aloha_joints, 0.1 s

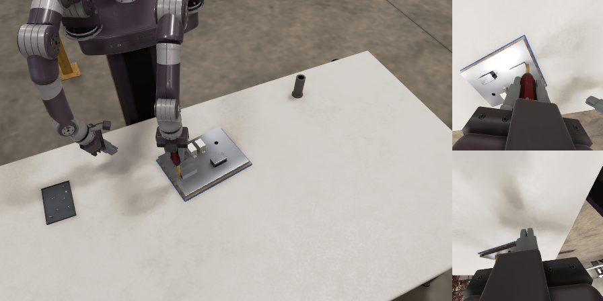R joints 27 52 44 80 55 31 13, 354 -235 66, -2 48 -88, -100 6 5, 2. L joints -27 70 7 57 -1 47 1, 531 -50 149, -1 2 -100, -46 -89 -2, 30. Torso joints 819. Base. Camera 1300 -242 1193, -55 27 -79, 42 91 2
[-0.475, 1.225, 0.121, 0.995, -0.012, 0.812, 0.017, 0.32, 0.477, 0.904, 0.767, 1.398, 0.960, 0.542, 0.223, 0.02, 0.819, 0.000, 0.000, 0.000]

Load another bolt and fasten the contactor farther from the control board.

[-0.474, 1.229, 0.125, 0.996, -0.008, 0.798, 0.013, 0.00, 0.440, 0.914, 0.816, 1.377, 1.054, 0.628, 0.141, 0.00, 0.819, 0.000, 0.000, 0.000]
